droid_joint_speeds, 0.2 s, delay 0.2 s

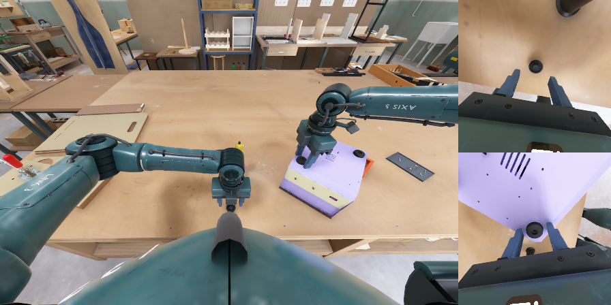R joints 109 51 -118 105 -82 74 132, 451 -247 175, 0 0 -100, -99 -15 0, 48. L joints 71 16 -95 105 70 -85 92, 349 -5 62, 0 0 -100, 1 -100 0, 58. Torso joints 387. Base. Head 0 46. Camera 110 0 556, 69 0 -72, 0 -100 0

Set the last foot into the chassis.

[0.07, 0.00, 0.05, 0.01, 0.06, 0.09, 0.00, 0.60, 0.00, 0.00, 0.00, 0.00, 0.00, 0.00, 0.00, 0.47, 0.000, 0.000, 0.000, 0.00, 0.00, 0.00]
